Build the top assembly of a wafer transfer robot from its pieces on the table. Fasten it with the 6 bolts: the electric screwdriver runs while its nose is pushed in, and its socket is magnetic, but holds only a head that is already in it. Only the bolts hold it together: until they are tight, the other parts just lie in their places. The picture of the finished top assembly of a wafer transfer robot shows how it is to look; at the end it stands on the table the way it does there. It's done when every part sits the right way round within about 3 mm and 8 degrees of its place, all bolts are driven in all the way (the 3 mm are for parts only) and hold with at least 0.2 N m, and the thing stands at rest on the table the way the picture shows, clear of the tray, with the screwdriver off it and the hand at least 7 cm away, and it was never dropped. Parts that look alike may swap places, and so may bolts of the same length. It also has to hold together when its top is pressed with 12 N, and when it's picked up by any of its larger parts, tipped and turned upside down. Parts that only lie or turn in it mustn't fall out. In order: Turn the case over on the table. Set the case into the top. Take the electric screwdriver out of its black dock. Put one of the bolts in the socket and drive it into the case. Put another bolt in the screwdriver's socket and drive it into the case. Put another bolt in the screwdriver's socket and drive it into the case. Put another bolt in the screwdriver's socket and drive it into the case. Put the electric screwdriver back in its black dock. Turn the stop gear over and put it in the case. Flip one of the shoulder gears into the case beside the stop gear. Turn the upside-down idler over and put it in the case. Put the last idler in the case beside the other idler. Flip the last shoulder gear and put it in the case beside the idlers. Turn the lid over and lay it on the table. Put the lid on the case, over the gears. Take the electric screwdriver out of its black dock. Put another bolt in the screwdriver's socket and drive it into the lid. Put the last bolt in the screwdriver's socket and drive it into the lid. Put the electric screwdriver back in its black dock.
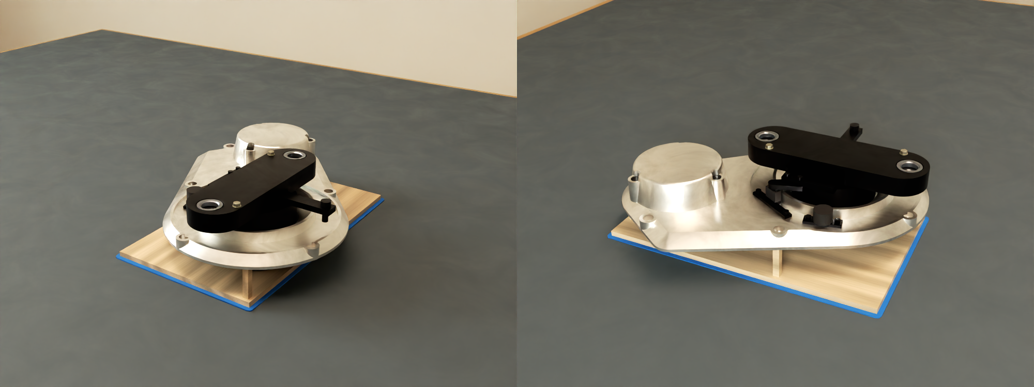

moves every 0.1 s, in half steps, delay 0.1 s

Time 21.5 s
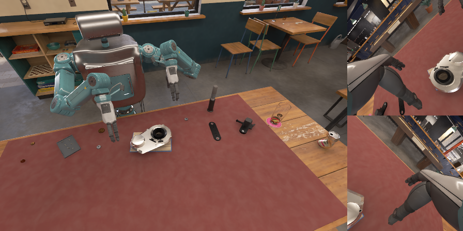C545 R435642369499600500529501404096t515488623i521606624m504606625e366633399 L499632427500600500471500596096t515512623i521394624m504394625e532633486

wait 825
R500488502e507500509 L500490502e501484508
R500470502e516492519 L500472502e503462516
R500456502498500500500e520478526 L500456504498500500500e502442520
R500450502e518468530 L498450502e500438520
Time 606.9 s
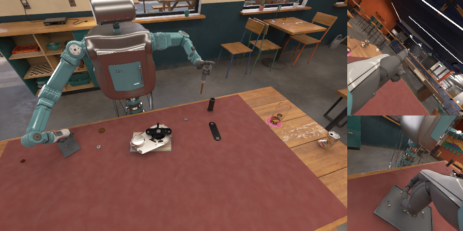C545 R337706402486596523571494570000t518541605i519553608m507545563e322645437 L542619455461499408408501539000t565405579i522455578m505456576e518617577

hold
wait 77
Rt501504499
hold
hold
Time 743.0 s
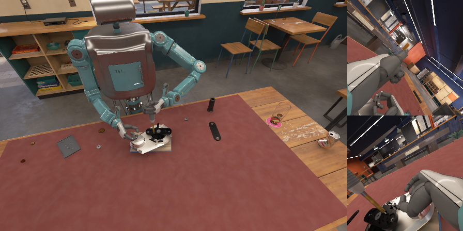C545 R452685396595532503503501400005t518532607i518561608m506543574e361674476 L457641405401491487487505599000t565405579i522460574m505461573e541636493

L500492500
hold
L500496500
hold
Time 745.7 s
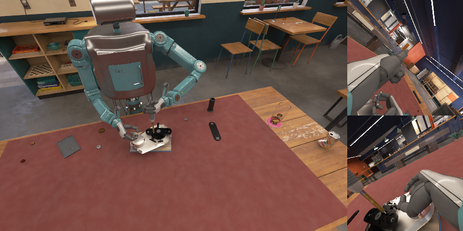C545 R452685396595532503503501400005t518532607i518561608m506543574e361674476 L457640405401491487487505599000t565405579i522460574m505461573e541635493

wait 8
L500500500
L500504500
hold
hold
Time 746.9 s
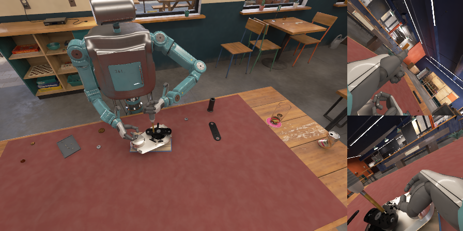C545 R452685396595532503503501400005t518532607i518561608m506543574e361674476 L457640405401491487487505599000t565405579i522460574m505461573e541635493

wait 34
L500500500
L500502500
hold
hold
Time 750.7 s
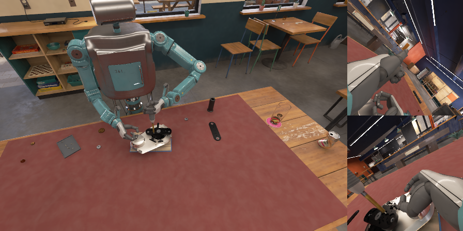C545 R452685396595532503503501400005t518532607i518561608m506543574e361674476 L457641405401491487487505599000t565405579i522460574m505461573e541636493

L498500500
L498502500
L500502500
hold
L500500500
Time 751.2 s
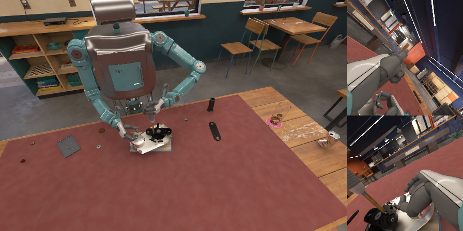C545 R452685396595532503503501400005t518532607i518561608m506543574e361674476 L457641405401491487487505599000t565405579i522460574m505461573e541636493

L500502500
hold
L500502502
hold
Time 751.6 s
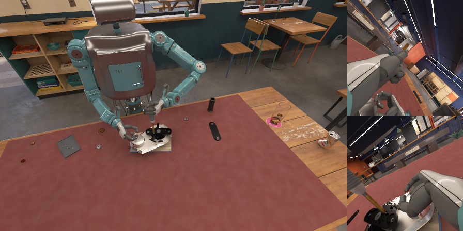C545 R452685396595532503503501400005t518532607i518561608m506543574e361674476 L457642405401491487487505599000t565405579i522460574m505461573e541636492

L500500502
L498500500
hold
L500502498
hold
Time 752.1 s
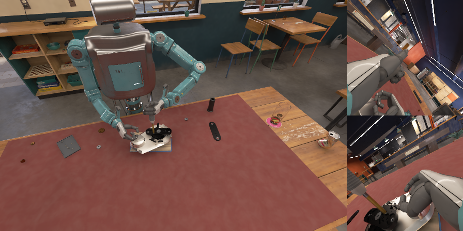C545 R452685396595532503503501400005t518532607i518561608m506543574e361674476 L457642405401491487487505599000t565405579i522460574m505461573e540636493

hold
L500500500
L500502502
Lm500499494
hold
